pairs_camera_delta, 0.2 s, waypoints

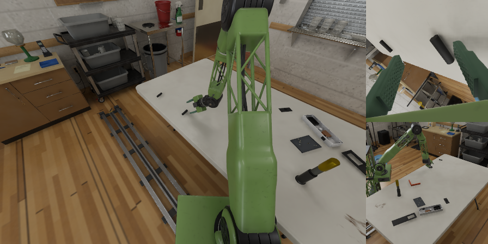R 50 -109 1034, -57 14 81, 29 96 4, 73. Base. Head 2 48. Camera 747, 0 -67 -74

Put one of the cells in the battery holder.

position x=-3 y=+3 z=-3 rotation rx=-5.5 ry=-0.6 rz=+12.7 | base forward=+0 left=+0 turn_left=+0.0
